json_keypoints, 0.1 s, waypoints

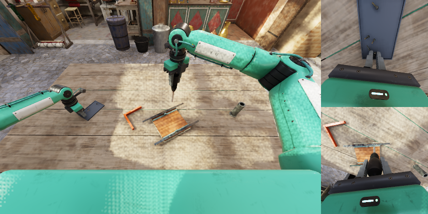R 585 -71 265, -1 -1 -100, 59 -81 0, 37. L 550 519 15, 0 0 -100, -60 -80 0, 11. Base. Head 0 52. Camera 131 2 639, 61 0 -79, 0 -100 0
{"right": {"points": [586.0, -69.7, 385.3, 567.6, -47.5, 265.3, 601.4, -93.8, 265.3]}, "left": {"points": [549.9, 519.2, 135.0, 540.9, 506.8, 15.0, 559.4, 531.4, 15.0]}, "base": [0.0, 0.0, 0.000], "head": [0.000, 0.908]}

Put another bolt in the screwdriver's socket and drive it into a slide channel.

{"right": {"points": [586.8, -68.5, 386.2, 570.4, -51.1, 266.2, 598.7, -89.7, 266.3]}, "left": {"points": [550.1, 520.4, 133.7, 544.0, 511.8, 13.7, 555.8, 527.9, 13.7]}, "base": [-0.1, 0.7, 0.000], "head": [0.018, 0.909]}
